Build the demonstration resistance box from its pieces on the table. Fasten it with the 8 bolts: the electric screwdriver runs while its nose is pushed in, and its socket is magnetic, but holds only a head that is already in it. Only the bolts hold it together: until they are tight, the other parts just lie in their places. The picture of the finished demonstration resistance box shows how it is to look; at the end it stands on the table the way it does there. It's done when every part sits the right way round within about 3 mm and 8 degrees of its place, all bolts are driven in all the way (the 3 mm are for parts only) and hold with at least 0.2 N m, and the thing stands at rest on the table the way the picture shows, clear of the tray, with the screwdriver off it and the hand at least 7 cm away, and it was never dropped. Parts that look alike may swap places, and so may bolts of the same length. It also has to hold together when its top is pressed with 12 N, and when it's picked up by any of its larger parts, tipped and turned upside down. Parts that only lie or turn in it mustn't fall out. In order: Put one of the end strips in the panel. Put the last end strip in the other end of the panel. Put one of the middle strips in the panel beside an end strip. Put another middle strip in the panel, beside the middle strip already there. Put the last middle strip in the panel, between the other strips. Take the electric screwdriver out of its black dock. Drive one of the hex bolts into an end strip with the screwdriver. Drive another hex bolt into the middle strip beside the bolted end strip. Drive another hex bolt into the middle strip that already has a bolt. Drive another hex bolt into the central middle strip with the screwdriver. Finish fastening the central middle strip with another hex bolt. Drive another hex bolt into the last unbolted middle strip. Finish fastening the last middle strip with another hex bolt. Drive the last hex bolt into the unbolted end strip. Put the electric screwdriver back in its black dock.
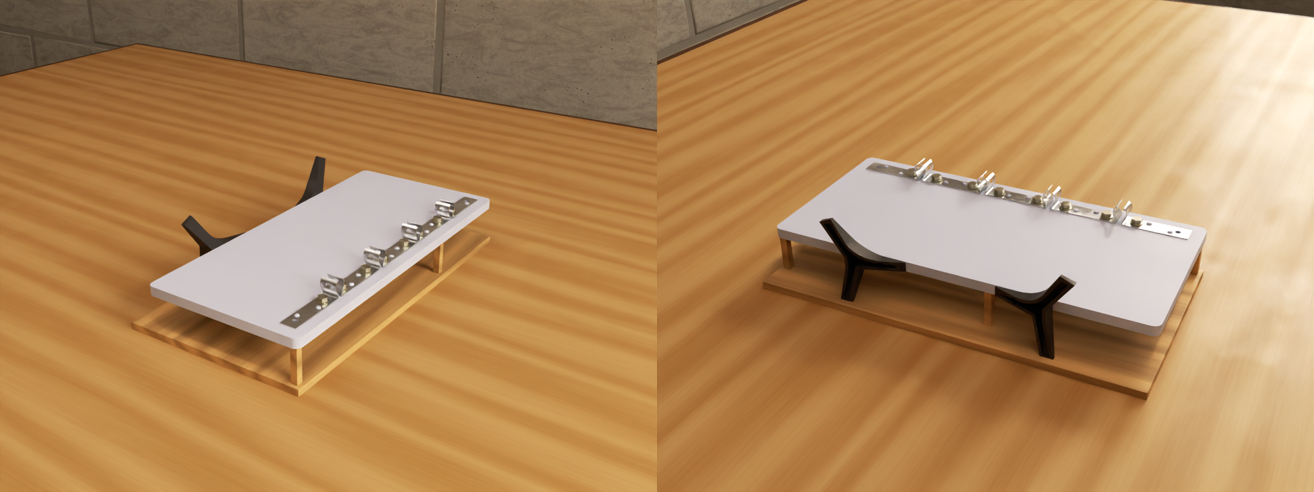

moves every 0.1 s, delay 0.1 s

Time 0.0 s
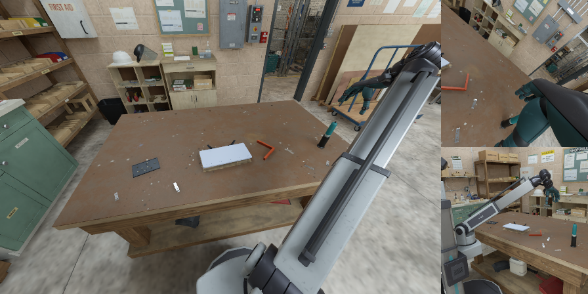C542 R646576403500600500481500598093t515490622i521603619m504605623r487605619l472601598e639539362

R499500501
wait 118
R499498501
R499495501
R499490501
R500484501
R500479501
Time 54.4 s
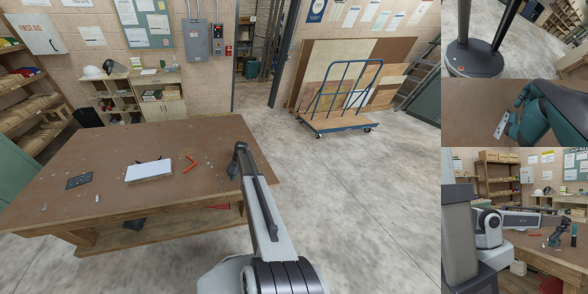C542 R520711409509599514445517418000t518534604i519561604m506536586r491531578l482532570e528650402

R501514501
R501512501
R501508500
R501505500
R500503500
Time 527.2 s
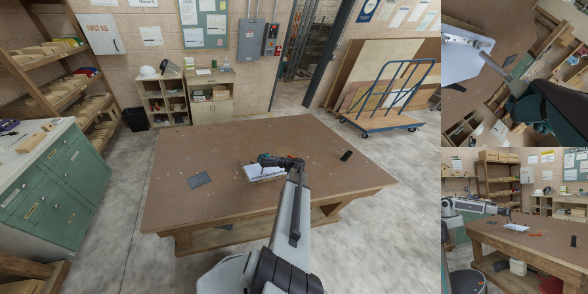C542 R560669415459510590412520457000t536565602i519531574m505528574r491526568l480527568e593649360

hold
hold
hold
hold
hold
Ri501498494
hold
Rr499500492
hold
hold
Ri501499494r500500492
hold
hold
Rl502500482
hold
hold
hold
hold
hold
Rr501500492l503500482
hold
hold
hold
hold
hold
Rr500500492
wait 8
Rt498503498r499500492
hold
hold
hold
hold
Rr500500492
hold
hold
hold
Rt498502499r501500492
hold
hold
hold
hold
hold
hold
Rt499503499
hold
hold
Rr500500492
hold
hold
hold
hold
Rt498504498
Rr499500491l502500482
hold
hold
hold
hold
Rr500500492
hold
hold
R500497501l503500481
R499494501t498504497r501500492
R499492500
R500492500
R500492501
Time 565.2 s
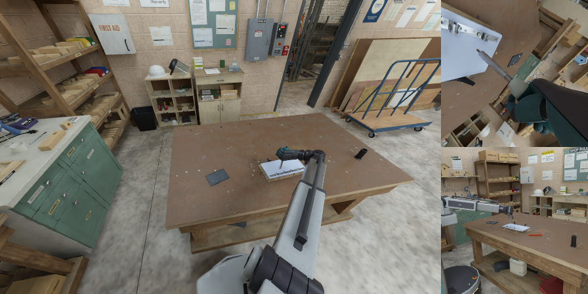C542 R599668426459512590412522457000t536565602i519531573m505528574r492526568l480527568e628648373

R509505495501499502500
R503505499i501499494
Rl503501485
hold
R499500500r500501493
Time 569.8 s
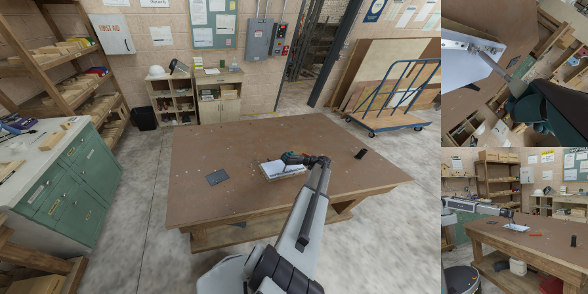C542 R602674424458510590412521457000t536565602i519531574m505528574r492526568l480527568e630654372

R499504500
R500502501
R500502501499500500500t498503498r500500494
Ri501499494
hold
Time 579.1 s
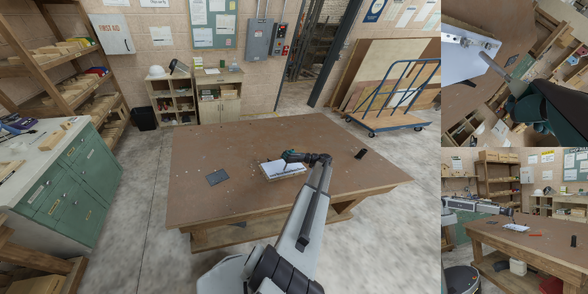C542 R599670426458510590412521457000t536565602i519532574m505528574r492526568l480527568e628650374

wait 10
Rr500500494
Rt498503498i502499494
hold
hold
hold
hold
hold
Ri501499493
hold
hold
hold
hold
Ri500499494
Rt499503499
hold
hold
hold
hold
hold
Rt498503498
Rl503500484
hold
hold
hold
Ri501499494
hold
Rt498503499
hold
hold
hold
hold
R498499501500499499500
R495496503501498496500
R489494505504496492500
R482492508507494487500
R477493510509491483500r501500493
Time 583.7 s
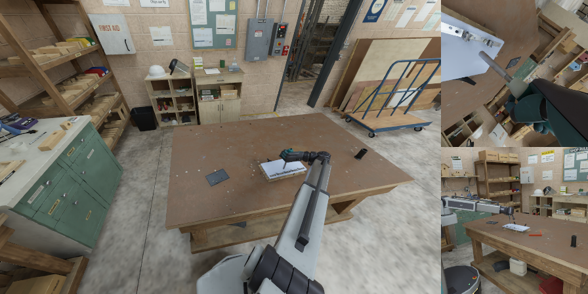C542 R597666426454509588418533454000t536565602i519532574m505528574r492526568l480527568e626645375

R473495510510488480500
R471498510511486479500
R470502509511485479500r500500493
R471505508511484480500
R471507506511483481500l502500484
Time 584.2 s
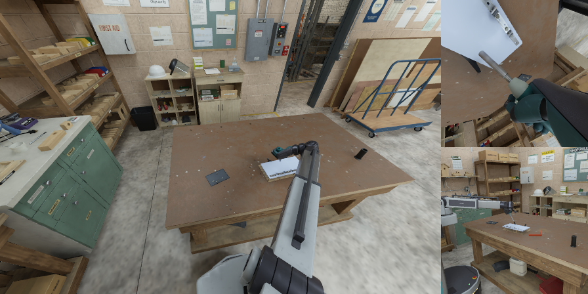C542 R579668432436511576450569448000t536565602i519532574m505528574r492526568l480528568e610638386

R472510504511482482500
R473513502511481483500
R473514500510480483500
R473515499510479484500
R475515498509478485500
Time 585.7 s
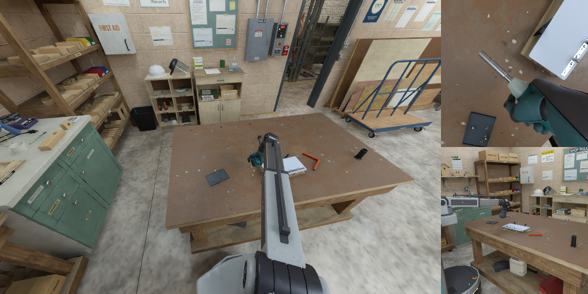C542 R542691419417550476550586505000t536565602i520531574m505528574r491526568l480527568e565639401

R487506486501473492500
R488505485499473493500r501500493
R489504485498472494500
R490504485498472494500
R491503484497473494500
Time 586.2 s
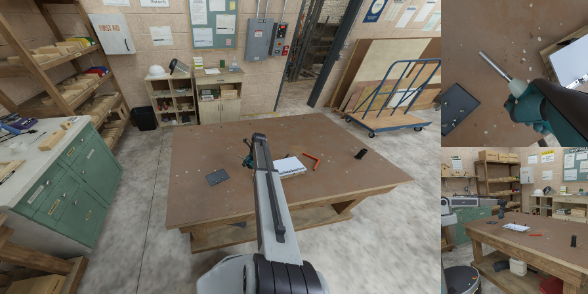C542 R537695409445558439551580531000t536565601i519531574m505528574r492526568l480527568e550640403

R492503484495473495500i500499493
R493503485494473495500
R494504486494473495500t498502500
R494504486493473496500r500500493
R495506487492475496500
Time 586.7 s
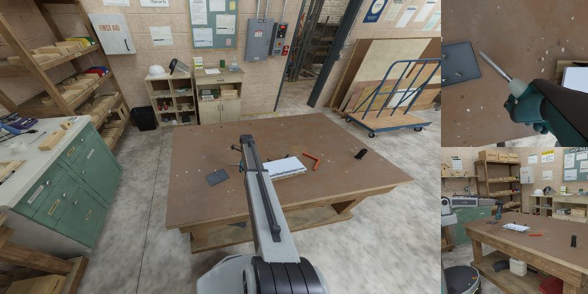C542 R535697399492552415537581546000t536565602i519531573m505528574r492526568l480527568e534643403

R496510489492478496500
R497513491494483497500
R498514495496489499500
R499512498498495500500
R500509499500498500500r499500493
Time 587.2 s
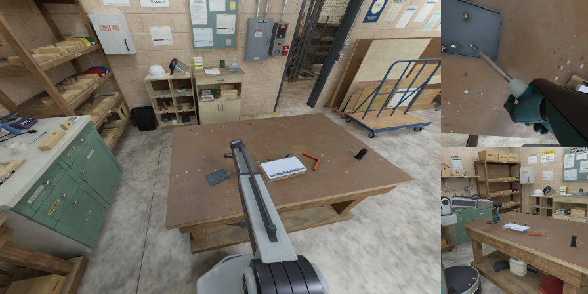C542 R534704395514543411529584545000t536565602i519531573m505528574r492526568l480527568e525652403

R500505500t498503498
hold
Ri501498494
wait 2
R501500500501500500500r500500494
hold
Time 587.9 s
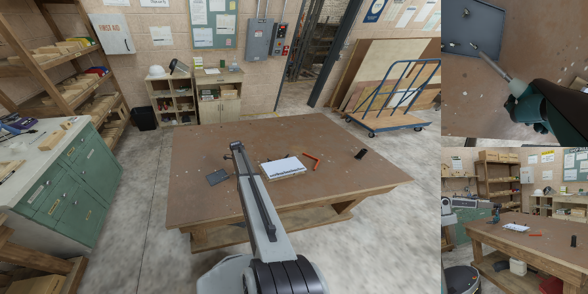C542 R534705395514544411529584546000t536565601i519531574m505528574r491526568l480527568e524653402

hold
R500499501r501500493
Rt499503499
Ri501499493
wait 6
Rr500500494
hold
hold
Rt498503498
hold
Rr499500494
Ri502499494
hold
hold
hold
Ri501499494
hold
Rr500500493
hold
Rl502500485
hold
Rr501500494
Ri500499493
hold
hold
hold
hold
hold
Rr500500493l503500484
Ri501499494
hold
hold
hold
Rr499500493
hold
hold
hold
hold
hold
Rr500500493
Rt497502499
hold
hold
hold
Rr501501493
hold
hold
Rt498503499
hold
R500500501
R499501501t499503499r500500493
R496503501
R494505501501499501500
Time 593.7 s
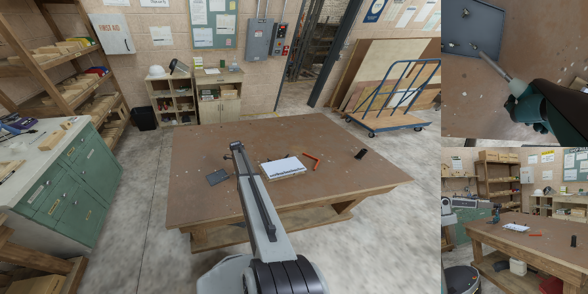C542 R533705395514544411529584546000t536565602i519532574m505528574r492526568l480527568e524654402

R493505502l502500485
R493503502t498503498
R492501501r499500493
R492500500
R491500500
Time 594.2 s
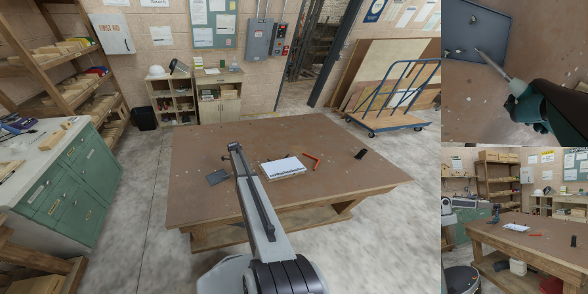C542 R530707396515545412529584547000t536565602i519532574m505528574r491526568l480527568e520655402

R490500501
R489499501i501498494
R489499500
R489499500r500500493
R489500501
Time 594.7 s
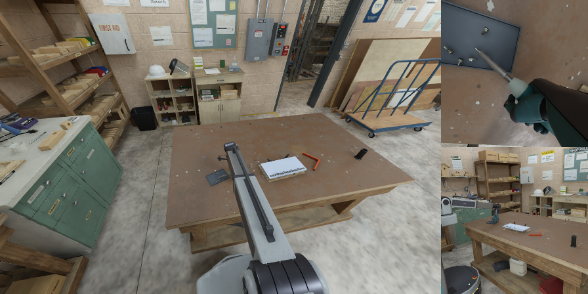C542 R524707395515545412528583547000t536565602i519531574m505528574r491526568l480527568e515655402

R489500501l503501484
R489499501r501500493
R490499501
R490499501
R489500500
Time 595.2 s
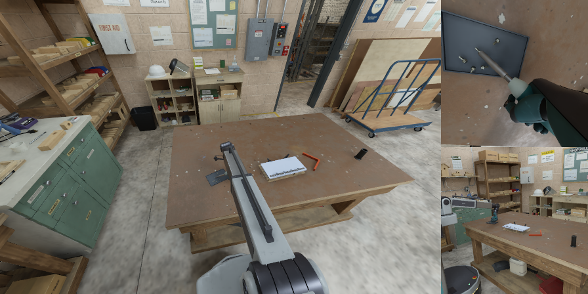C542 R518707396515545412529583547000t536565602i519531574m505528574r492526568l480528568e510655403

R489500500
R489499500
R489499501
R490500501500500501500i501499493
R491502501500500502500r500500493
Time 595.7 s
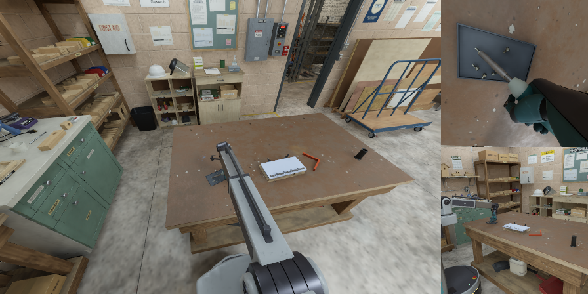C542 R511707396515544412528584547000t536565602i519531574m505528574r492526568l480528568e505655403

R493504501501500505500
R495506501501500507500
R497507500501500509500
R497508500501501509500
R497507499500502508500t498502498r499500493l502500485
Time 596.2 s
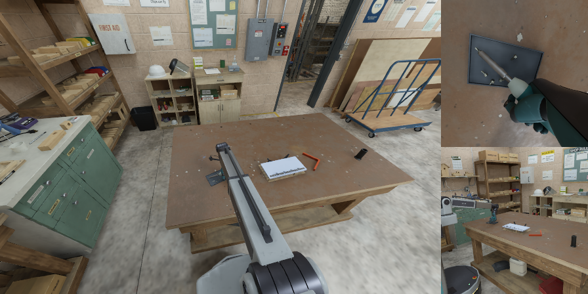C542 R508711396509546412518586547000t536565602i519531573m505528574r492526568l480528568e507657403

R498506498500503506500
R498504496501505504500
R497502495501506503500
R497501494501506502500
R497501494501506501500
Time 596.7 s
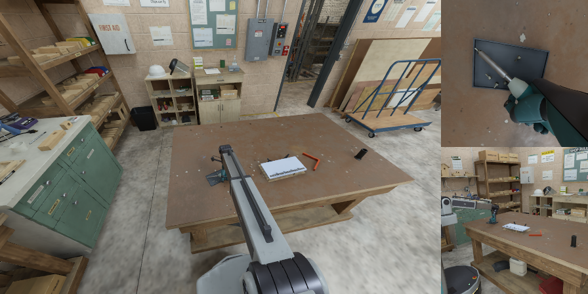C542 R506713393499546411515588546000t536565601i519531573m505528574r491526568l480527568e511659400

R497501494501507501500r500500493
R497500495501507501500
R497500495500506501500
R496500494500506501500r501500493
R496500494501507501500
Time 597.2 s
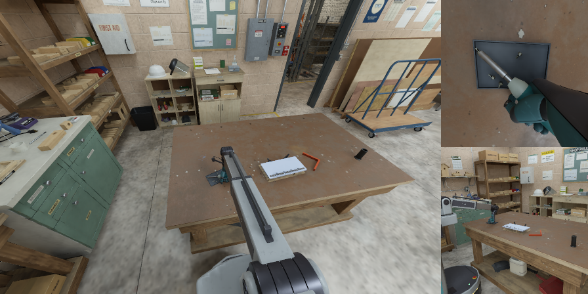C542 R503714390487547412520588544000t536565601i519531573m505528574r491526568l480527568e512659397

R497500495501507500500t498502500
R497500495500506500500
R496500495500506501500
R496500496500506500500i501499494
R496499496500506500500l503500484
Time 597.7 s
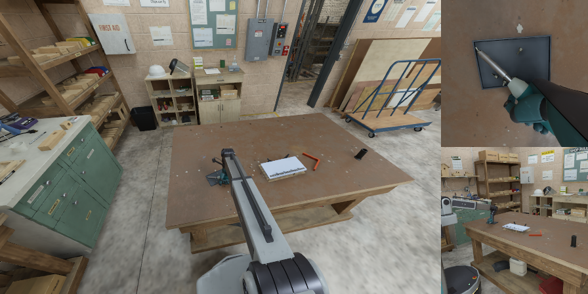C542 R501714387477547414524588541000t536565602i519531573m505528574r492526568l480527568e513659393

R496499496501505500500
R496500496501505500500
R496500497500506500500
R497500497500505500500r500500493
R497500497500505500500t499503498
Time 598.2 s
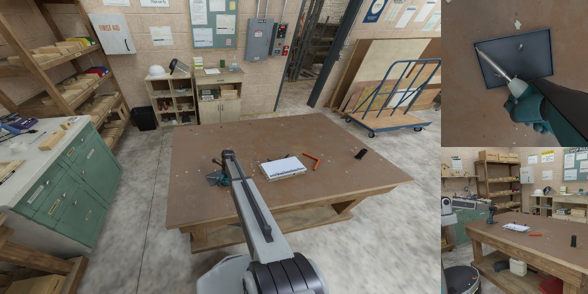C542 R498714385468547418528588539000t536565602i519531573m505528574r492526568l480527568e514659390

R496499497500505500500
R496499497500505499500
R496500497500504499500
R496500498500504500500r499500494
R497500500500503500500
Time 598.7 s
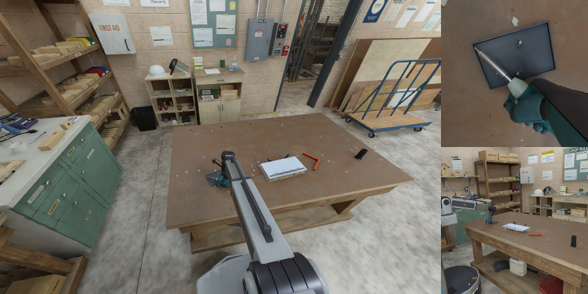C542 R496714383462547420531588536000t536565602i519531573m505528574r492526568l480528568e514659387

R498500501500502500500t498503498
R498500502l502500484
R498500503
hold
R499500502t498503499r500500493
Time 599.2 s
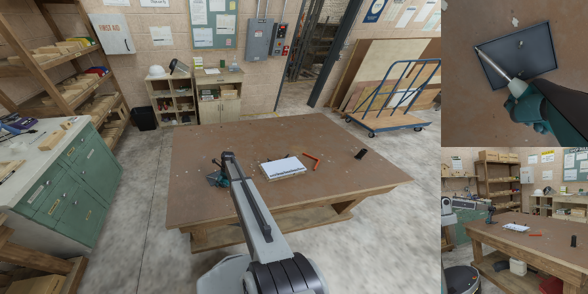C542 R494714384459547421532588536000t536565601i519531573m505528574r491526568l480527568e513659388

R499500501500500499500
R498500501
Rr501500493
hold
hold
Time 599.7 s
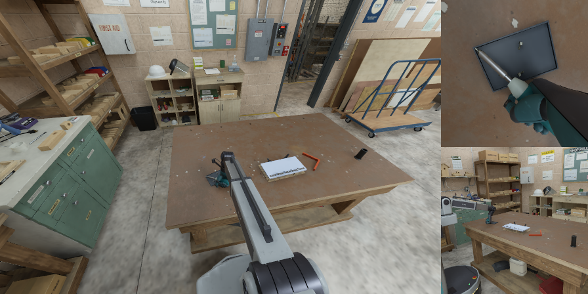C542 R494714384459547422532588536000t536565602i519531573m505528574r492526568l480527568e513659388

hold
hold
hold
Rl503501484
hold
hold
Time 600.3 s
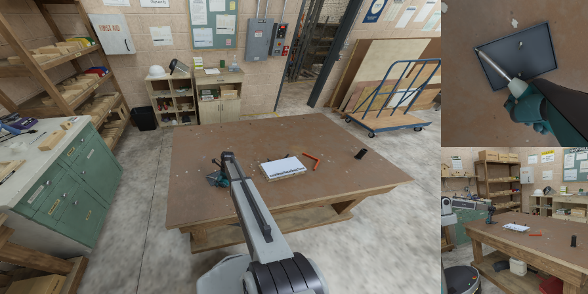C542 R494714384459547422532588536000t536565602i519531573m505528574r492526568l480527568e513659387

hold
hold
hold
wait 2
Rr500500494
hold
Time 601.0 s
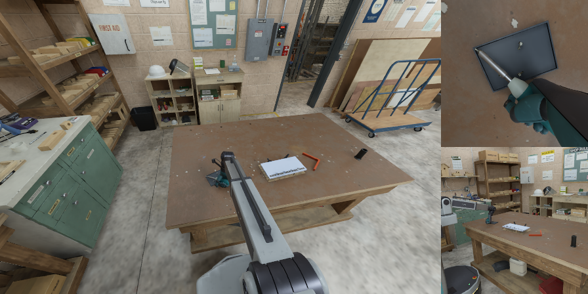C542 R494714384459547422532588536000t536565602i519531573m505528574r492526568l480528568e513659387

Rl502500484
hold
hold
hold
hold
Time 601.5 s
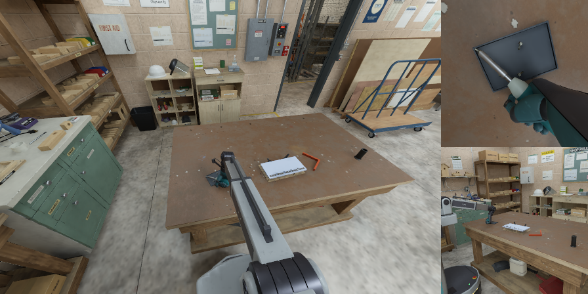C542 R494714384459547422532588536000t536565602i519531573m505528574r492526568l480527568e513659388

hold
hold
hold
hold
hold
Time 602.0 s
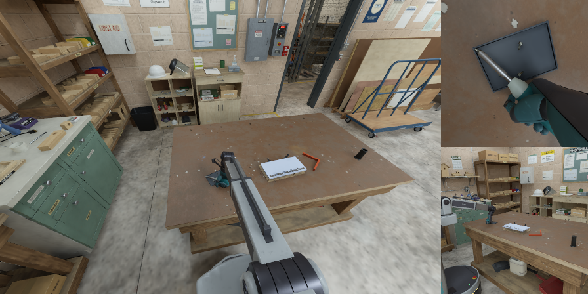C542 R494714384459547422533588536000t536565602i519531573m505528574r492526568l480527568e513659387

hold
Rl503501484
hold
hold
hold
Rr499500493
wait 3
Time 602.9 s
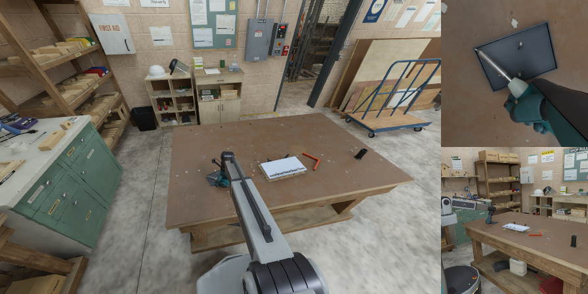C542 R494714384459547422533588536000t536565602i519531573m505528574r491526568l480528568e513659387

hold
Rr500500493
Rl502500484
Rr501500493
hold
R498500500
R497500500499499499500
R497501500
R497501501499498499500l503500484
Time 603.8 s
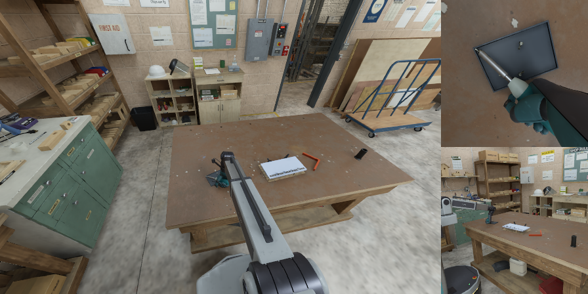C542 R493714384458547422533588535000t536565602i519531573m505528574r492526568l480527568e513659387

R496501501
R496501501
hold
R497501501
hold
hold
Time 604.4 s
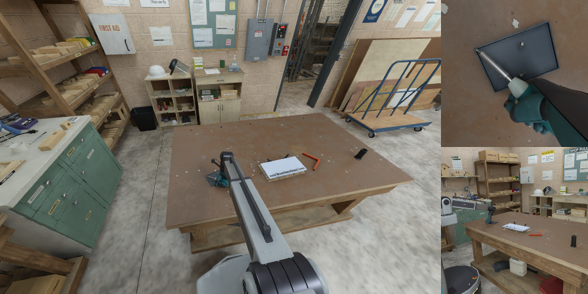C542 R493714384458547423533587535000t536565602i519531573m505528574r492526568l480527568e512659388

R498501501r500500494
R499501501
R500500501
R500500500
R501500500
R501500500
hold
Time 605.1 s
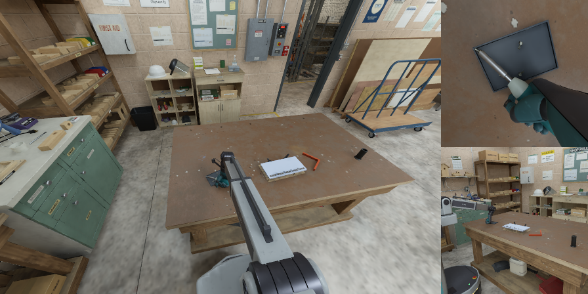C542 R494714384459547422533588535000t536565602i519531573m505528574r492526568l480527568e513659387

R499500500
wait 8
Ri500499495
hold
hold
hold
Rt498503499
hold
Ri501499495
hold
hold
hold
hold
hold
hold
hold
Rt498503498
Ri502498495
hold
hold
hold
hold
hold
hold
Ri501499494
Rr499500493
hold
hold
hold
R499500500
R500500500499498499500r500500494
R501499499499498498500i500499494
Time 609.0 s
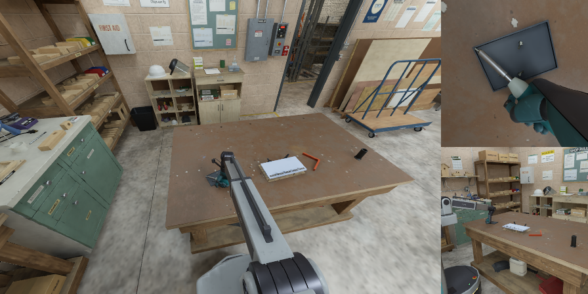C542 R494714384459547422533588535000t536565602i519531574m505528574r491526568l480527568e513659387

R502496498498498497500
R503493498497498496500
R504488499496499495500r501500494
R505483498496500494500
R506481497496500493500
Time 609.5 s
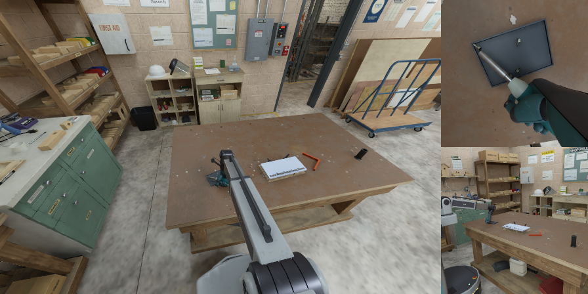C542 R496709382463546419539586531000t536565602i519531574m505528574r492526568l480527568e511655388

R506481497497499494500
R505484498498499496500i501499494
R503490499498500497500
R502495500
Rr500500493
